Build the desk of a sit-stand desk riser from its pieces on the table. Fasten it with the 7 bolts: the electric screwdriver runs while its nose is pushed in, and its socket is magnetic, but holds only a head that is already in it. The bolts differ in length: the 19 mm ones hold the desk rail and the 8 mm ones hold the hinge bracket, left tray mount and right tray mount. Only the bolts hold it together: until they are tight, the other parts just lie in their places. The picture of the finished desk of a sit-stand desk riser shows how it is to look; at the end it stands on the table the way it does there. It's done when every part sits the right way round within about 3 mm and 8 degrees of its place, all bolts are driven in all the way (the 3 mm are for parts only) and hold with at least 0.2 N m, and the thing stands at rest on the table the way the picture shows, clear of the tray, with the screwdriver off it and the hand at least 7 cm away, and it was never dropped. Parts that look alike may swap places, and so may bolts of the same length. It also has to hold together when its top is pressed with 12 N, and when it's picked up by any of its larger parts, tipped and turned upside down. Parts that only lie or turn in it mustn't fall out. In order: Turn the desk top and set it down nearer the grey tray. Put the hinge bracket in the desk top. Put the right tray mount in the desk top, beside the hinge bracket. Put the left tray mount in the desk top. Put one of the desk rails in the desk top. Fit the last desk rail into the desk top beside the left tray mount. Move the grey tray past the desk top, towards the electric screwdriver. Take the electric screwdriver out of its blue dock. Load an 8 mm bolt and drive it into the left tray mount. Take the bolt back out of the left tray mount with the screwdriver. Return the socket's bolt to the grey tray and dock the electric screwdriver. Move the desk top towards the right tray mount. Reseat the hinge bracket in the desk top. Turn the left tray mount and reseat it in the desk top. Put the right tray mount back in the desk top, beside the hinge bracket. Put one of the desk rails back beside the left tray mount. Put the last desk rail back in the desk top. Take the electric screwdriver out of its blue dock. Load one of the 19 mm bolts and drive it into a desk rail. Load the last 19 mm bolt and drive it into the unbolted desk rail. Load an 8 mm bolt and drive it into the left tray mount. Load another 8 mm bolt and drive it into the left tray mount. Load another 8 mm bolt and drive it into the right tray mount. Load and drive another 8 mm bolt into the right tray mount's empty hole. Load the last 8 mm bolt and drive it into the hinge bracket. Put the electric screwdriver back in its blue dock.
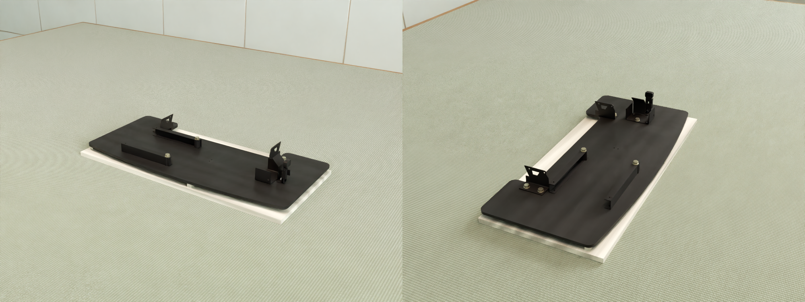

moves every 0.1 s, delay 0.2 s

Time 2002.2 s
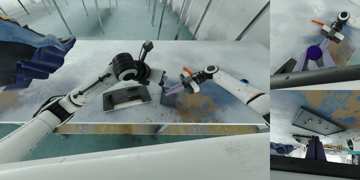C554 R549624332419556484519499402002e618571271 L535586332563563546574471439037e429580284 E494554

L500500500
L501500500
L501500500
L501500500
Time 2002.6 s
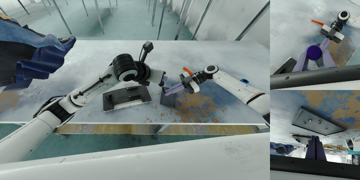C554 R549624332419556484519499402002e618571271 L535587332563563546574471439037e429581284 E494554

L501500500500499499500
L500500501498495499500
L500500501497492499500
L499500501497492499500
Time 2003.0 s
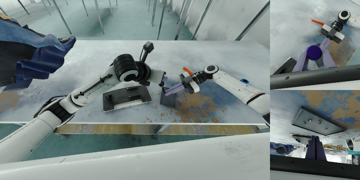C554 R549624332419556484519499402002e618571271 L535587332562564546574471439037e430581284 E494554

L499500501498494498500
L500500500501502499500
R499499499500500501500 L502499499505509500500
L503499499507513501500
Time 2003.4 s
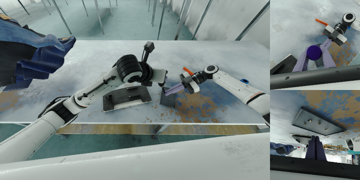C554 R549624332419556484519499402002e618570271 L535588333558565549580467449037e433582284 E494554

L503499499507513501500
L502499499505510500500
L501500500503506499500
L501500501500498499500
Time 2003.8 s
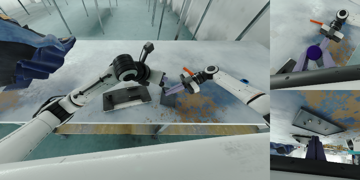C554 R549624332419556484519499402001e618571270 L535588332564563544572472436037e428580284 E494554

L500501501497491499500e507501501
L500501501496488498500
L499501501496490498500
L500500501498494499500
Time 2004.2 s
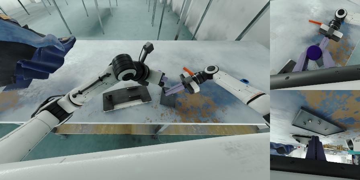C554 R549624332419556484519499402001e618571270 L536588332565562543570473433037e428580284 E494554

R499499500
hold
hold
hold
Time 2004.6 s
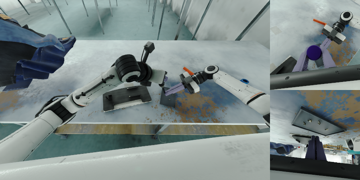C554 R549624332419556484519499402001e618571270 L535588332560564547577470443037e431580285 E494554

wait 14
R499499500500500500514
R499500500500500500510
hold
R499500499500500501500
hold
R503499500
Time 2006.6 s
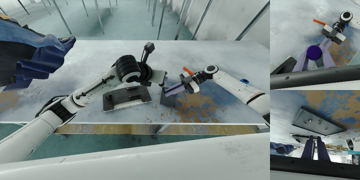C554 R549624332419556484519499402016e618571271 L535588332560564548577470443037e431581284 E494554

R507496501500500500510
R511495502
R514495503
R512497502
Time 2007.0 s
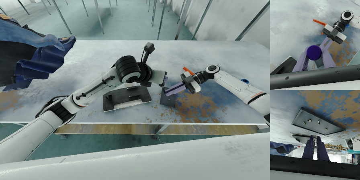C554 R550623332418556484519499402012e619570270 L535588332561564548577470443037e431581284 E494554

R506499500
hold
R500500500
hold
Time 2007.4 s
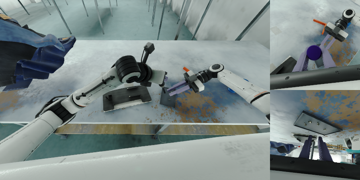C554 R555622333418556484519499402022e619569270 L535588332560564548577470443037e431581284 E494554

hold
hold
hold
hold
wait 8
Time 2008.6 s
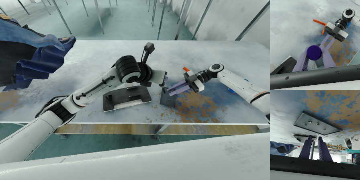C554 R555622333418556484519499402022e619569270 L535588332560564548577470443037e431581284 E494554

hold
hold
hold
hold
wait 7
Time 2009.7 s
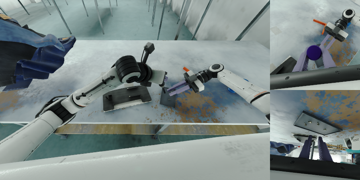C554 R555622333418556484519499402022e619569270 L535588332560564548577470443037e431581284 E494554

hold
hold
hold
hold
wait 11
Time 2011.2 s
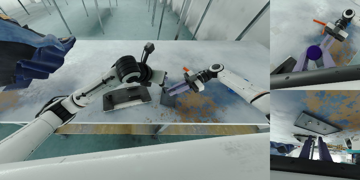C554 R555622333418556484519499402022e619569270 L535588332560564548577470443037e431581284 E494554

hold
hold
hold
hold
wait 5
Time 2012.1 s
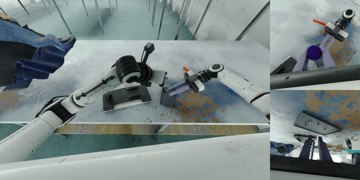C554 R555622333418556484519499402022e619569270 L535588332560564548577470443037e431581284 E494554

hold
hold
hold
hold
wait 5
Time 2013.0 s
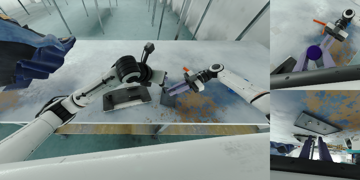C554 R555622333418556484519499402022e619569270 L535588332560564548577470443037e431581284 E494554

hold
hold
hold
hold
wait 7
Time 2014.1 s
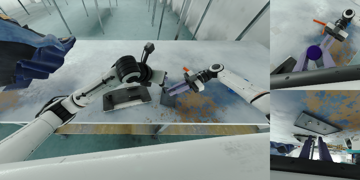C554 R555622333418556484519499402022e619569270 L535588332560564548577470443037e431581284 E494554

hold
hold
hold
hold
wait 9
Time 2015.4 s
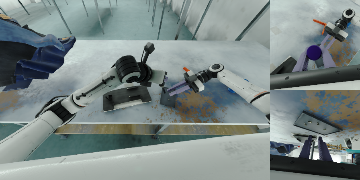C554 R555622333418556484519499402022e619569270 L535588332560564548577470443037e431581284 E494554

hold
hold
hold
hold
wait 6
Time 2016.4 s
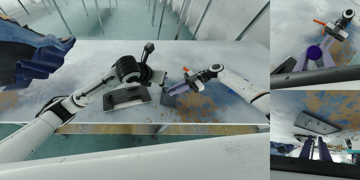C554 R555622333418556484519499402022e619569270 L535588332560564548577470443037e431581284 E494554

hold
hold
hold
hold
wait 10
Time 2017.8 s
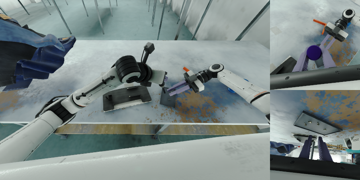C554 R555622333418556484519499402022e619569270 L535588332560564548577470443037e431581284 E494554

hold
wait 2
L499492500
L499483500
L497480499501508502500
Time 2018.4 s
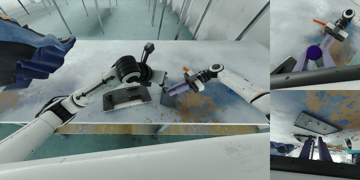C554 R555622333418556484519499402022e619569270 L535588332560564548577470443037e431581284 E494554

R500500500500500500505 L492483497503520506500
R496500498504497497500e503495500 L488490497505527508500
R491499495509493494500 L487497497505529508500
R487499488514488491500 L487501496505530508500
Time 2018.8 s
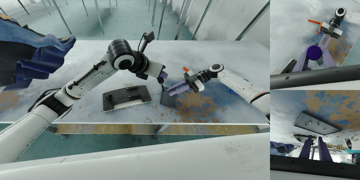C554 R554622333419556484519500402022e619569270 L533580332565566537565476428037e428575288 E494554

R483499480519484488504 L486501496506531509500
R481498476522482486500 L485502496506531509500
R480498476522481486503 L485502496506531509500
R479498478522480486500 L484502496506531509500
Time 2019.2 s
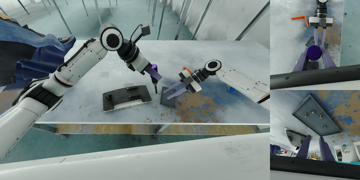C554 R549622328430569484536516408031e622565268 L527581330568572514533487407037e423567291 E494554

R478497480522481486503 L483502497506531509500
R478497483523481486500 L484502498506529509500
R479496487523480486503 L486502499505527508500
R478496491522480486500 L490506499504519506500
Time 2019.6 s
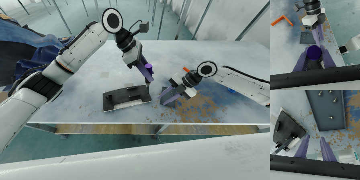C554 R538621317454589496569533436037e624562268 L519582329556582487482498402037e426558295 E494554

R478495494522481485500 L494510499502509503500
R477494498523481485500 L497511499501503501500
R476494503523481486500 L499509500
R476493506523481486500 L500506500
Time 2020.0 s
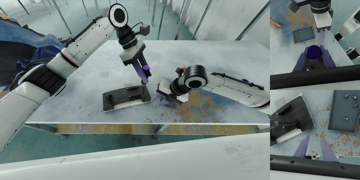C554 R529619313473595517591531472040e618565275 L515586329546586479459500409037e431553297 E494554

R476492507523481486500e465508528
R476493506522482486500
R477496506520484487500
R483502507513489491500
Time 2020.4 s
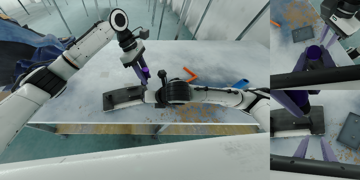C554 R519616315484590541599516504040e604570287 L515588329546586479459500409037e431555297 E494554

R491509509505495496500
R497509506
R500505502500500501500
R500501500 L500499500
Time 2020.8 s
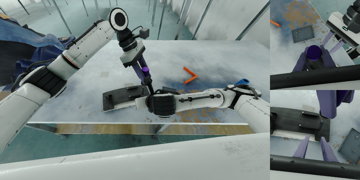C554 R512616319487582556597499523040e594572293 L515587329546586479459500409037e431555297 E494554

hold
hold
hold
hold
hold
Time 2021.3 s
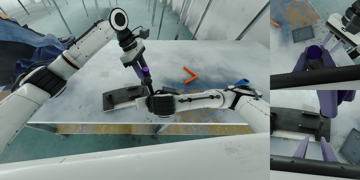C554 R511617319487582556597500523040e594573292 L515587329546586479459500409037e431555297 E494554

hold
hold
hold
hold
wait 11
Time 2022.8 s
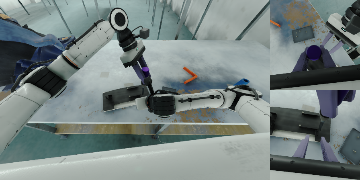C554 R512617319487582556597500523040e594573292 L515587329546586479459500409037e431555297 E494554

hold
hold
hold
hold
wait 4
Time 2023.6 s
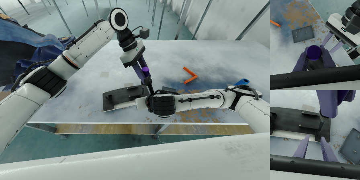C554 R512617319487582556597500523040e594573292 L515587329546586479459500409037e431555297 E494554

hold
hold
hold
hold
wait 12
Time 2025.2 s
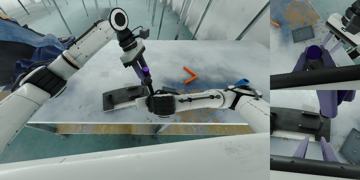C554 R512617319487582556597500523040e594573292 L515587329546586479459500409037e431555297 E494554

hold
hold
hold
hold
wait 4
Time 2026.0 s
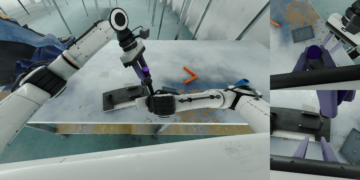C554 R512617319487582556597500523040e594573292 L515587329546586479459500409037e431555297 E494554

hold
hold
hold
hold
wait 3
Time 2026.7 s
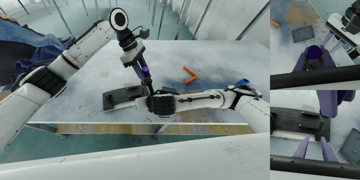C554 R512617319487582556597500523040e594573292 L515587329546586479459500409037e431555297 E494554

hold
hold
hold
hold
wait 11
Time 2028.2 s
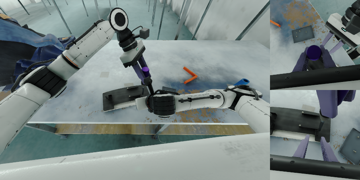C554 R512617319487582556597500523040e594573292 L515587329546586479459500409037e431555297 E494554

hold
hold
hold
hold
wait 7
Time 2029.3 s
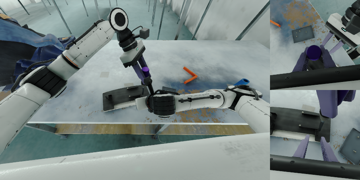C554 R512617319487582556597500523040e594573292 L515587329546586479459500409037e431555297 E494554

hold
hold
hold
hold
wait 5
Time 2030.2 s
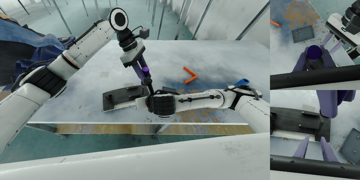C554 R512617319487582556597500523040e594573292 L515587329546586479459500409037e431555297 E494554

hold
hold
hold
hold
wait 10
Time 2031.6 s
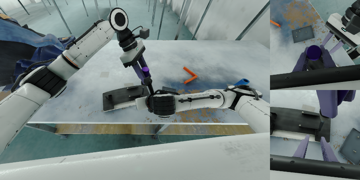C554 R512617319487582556597500523040e594573292 L515587329546586479459500409037e431555297 E494554

hold
hold
hold
hold
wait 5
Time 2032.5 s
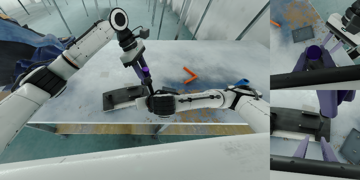C554 R512617319487582556597500523040e594573292 L515587329546586479459500409037e431555297 E494554

hold
hold
hold
hold
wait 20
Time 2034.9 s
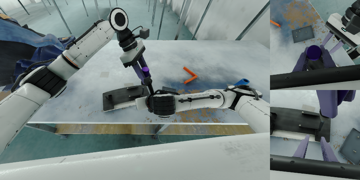C554 R512617319487582556597500523040e594573292 L515587329546586479459500409037e431555297 E494554

hold
hold
hold
hold
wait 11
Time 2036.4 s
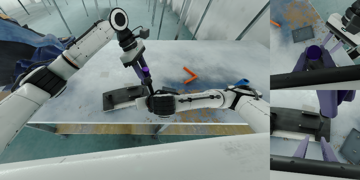C554 R512617319487582556597500523040e594573292 L515587329546586479459500409037e431555297 E494554

hold
hold
hold
hold
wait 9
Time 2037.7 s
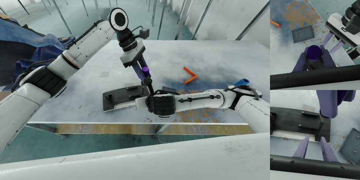C554 R512617319487582556597500523040e594573292 L515587329546586479459500409037e431555297 E494554

hold
hold
hold
hold
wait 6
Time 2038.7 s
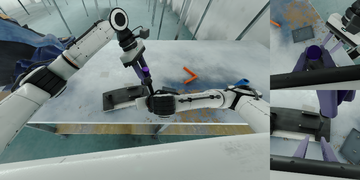C554 R512617319487582556597500523040e594573292 L515587329546586479459500409037e431555297 E494554

hold
hold
hold
hold
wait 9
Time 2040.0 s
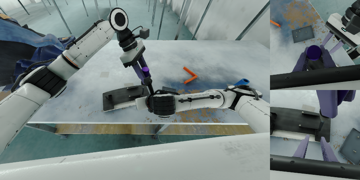C554 R512617319487582556597500523040e594573292 L515587329546586479459500409037e431555297 E494554

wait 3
R500500500500500500471
R500502502
R500506504
R500508504
R500507505
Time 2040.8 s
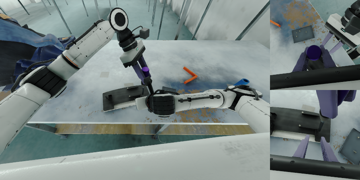C554 R512618320487582556597500523040e594573292 L515587329546586479459500409037e431555297 E494554

R499507505
R498508505
R498509506
R499509507
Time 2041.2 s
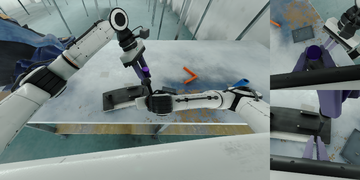C554 R511621322487582556597500523011e595573292 L515587329546586479459500409037e431555297 E494554

R499507505
R499504503
R499503502
hold
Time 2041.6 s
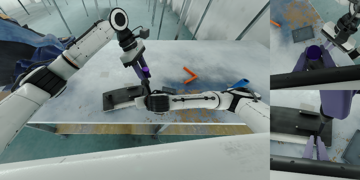C554 R511625325487582556597500523011e595574291 L515587329546586479459500409037e431555297 E494554

R500502501
R500502501500500500489e501497500
hold
hold
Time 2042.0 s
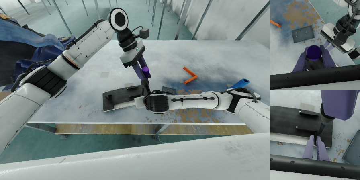C554 R511626325487582556597500523011e594575291 L515587329546586479459500409037e431555297 E494554

hold
hold
hold
hold
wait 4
